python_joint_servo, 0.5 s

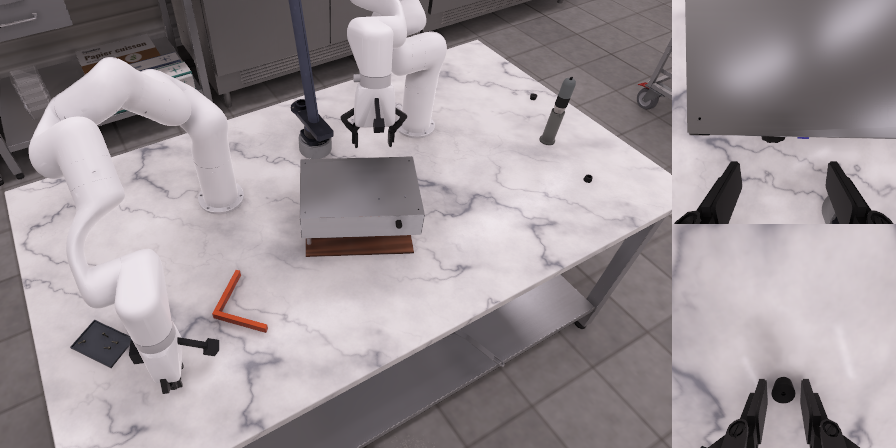R joints 102 -43 -128 110 -45 50 -70, 521 -608 35, 0 -1 -100, 93 -36 1, 34. L joints 1 -58 56 153 47 61 -3, 240 47 187, 20 -10 -97, -44 -90 1, 80. Camera 1110 -552 1049, -58 33 -75, 49 87 0
right.servo_j([1.786, -0.757, -2.232, 1.914, -0.788, 0.871, -1.230])
right.gripper.move(0.034)
left.servo_j([0.014, -1.007, 0.975, 2.677, 0.829, 1.067, -0.050])
left.gripper.move(0.080)

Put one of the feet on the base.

right.servo_j([1.787, -0.756, -2.232, 1.915, -0.787, 0.871, -1.223])
right.gripper.move(0.000)
